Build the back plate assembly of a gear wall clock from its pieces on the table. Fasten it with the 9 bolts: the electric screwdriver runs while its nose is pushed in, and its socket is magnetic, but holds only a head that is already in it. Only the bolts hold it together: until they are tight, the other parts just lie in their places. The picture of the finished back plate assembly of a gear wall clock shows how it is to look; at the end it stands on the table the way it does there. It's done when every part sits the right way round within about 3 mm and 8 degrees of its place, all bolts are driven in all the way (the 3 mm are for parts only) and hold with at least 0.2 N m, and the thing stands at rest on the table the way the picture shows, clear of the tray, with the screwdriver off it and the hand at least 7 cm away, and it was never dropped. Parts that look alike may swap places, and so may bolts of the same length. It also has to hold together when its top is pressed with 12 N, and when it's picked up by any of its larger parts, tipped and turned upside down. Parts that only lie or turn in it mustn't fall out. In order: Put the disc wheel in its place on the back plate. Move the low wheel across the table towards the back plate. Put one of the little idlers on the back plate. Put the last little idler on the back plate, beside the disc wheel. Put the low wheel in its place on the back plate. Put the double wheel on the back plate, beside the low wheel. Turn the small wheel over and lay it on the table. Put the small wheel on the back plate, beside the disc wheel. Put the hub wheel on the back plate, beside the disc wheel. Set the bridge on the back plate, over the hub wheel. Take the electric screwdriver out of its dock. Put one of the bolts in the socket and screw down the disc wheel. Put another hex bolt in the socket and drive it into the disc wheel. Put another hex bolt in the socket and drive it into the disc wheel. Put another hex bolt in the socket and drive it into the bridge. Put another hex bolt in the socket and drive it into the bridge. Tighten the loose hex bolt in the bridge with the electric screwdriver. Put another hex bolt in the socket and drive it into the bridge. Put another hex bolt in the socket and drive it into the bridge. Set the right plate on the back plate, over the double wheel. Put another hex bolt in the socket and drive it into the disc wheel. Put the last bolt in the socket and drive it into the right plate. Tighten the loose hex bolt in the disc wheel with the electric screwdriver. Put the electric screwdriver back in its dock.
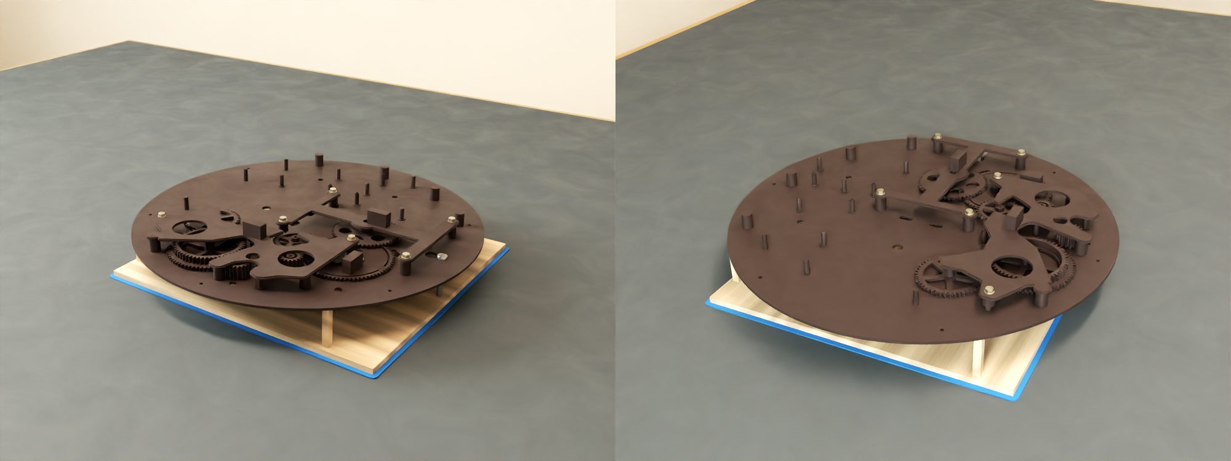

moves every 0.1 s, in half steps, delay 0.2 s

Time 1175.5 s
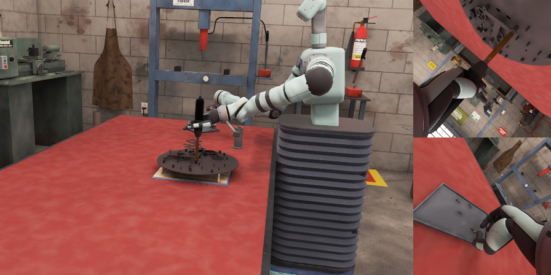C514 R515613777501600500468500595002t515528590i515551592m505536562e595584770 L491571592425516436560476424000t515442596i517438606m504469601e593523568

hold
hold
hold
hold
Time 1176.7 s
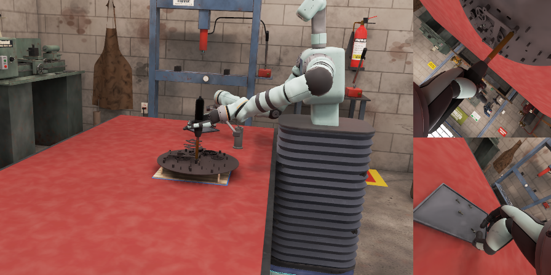C514 R515613777501600500468500595002t515528590i515551592m505536562e595584770 L492571592425516436560476424000t515442596i517438606m504469601e593523568

hold
hold
hold
L502496502
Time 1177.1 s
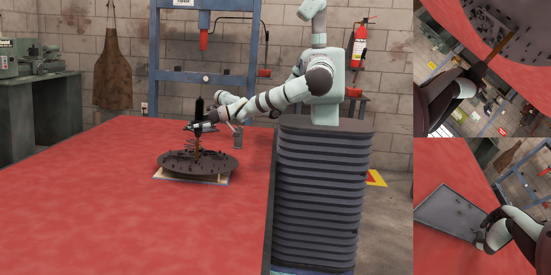C514 R515613777501600500468500595002t515528590i515551592m505536562e595584770 L491572592425516436560476424000t515442596i517438606m504469601e593523568

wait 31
L504498501
L502498500
hold
L498496500
L498496500
L498496502
L498496502t504478481
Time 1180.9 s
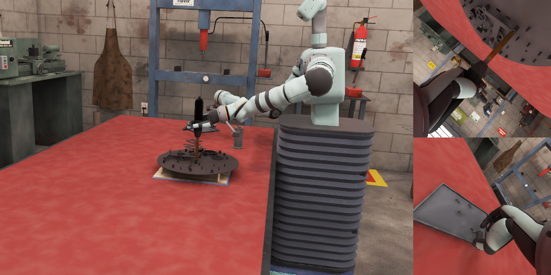C514 R515613777501600500468500595002t515528590i515551592m505536562e595584770 L491572592425516436560476424000t515442596i517438606m504469601e593523569

L502496502
L506496501
L506496501t503479482
L506496501
